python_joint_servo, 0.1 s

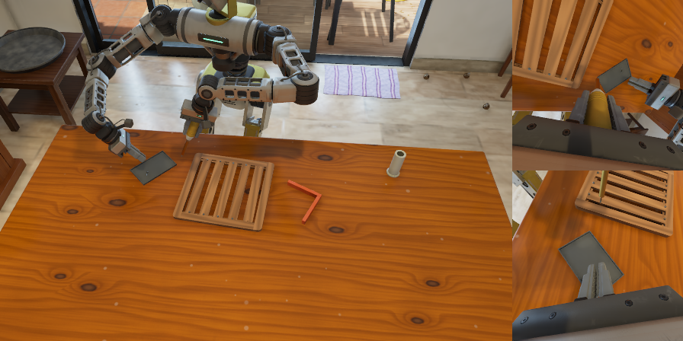R joints 57 42 -62 79 -78 80 -102, 473 -157 72, -16 58 -80, 79 56 25, 6. L joints 96 36 -94 114 -87 67 -82, 406 27 197, 11 -36 -93, 32 -87 37, 31. Torso joints 377. Base. Camera 1267 555 1171, -61 -21 -77, -32 95 0
right.servo_j([0.989, 0.738, -1.081, 1.377, -1.369, 1.401, -1.784])
right.gripper.move(0.006)
left.servo_j([1.683, 0.623, -1.632, 1.982, -1.513, 1.161, -1.433])
left.gripper.move(0.031)
torso.move(0.377)
base.move(0.000, 0.000, 0.000)

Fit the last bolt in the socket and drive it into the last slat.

right.servo_j([1.037, 0.712, -1.126, 1.422, -1.489, 1.411, -1.921])
right.gripper.move(0.008)
left.servo_j([1.733, 0.750, -1.650, 2.076, -1.463, 1.255, -1.473])
left.gripper.move(0.021)
torso.move(0.373)
